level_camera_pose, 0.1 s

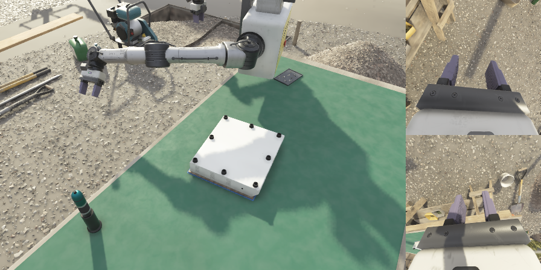R -30 710 1743, 0 100 0, 65 0 76, 35. L -524 756 1043, -23 67 -71, -95 0 31, 56. Base. Camera 878, 0 70 71, 100 1 0
R492677686500600500565500576035 L369689511477567429405500531056 B500500500

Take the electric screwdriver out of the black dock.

R492678686500600500565500576035 L369690497473561426406499534056
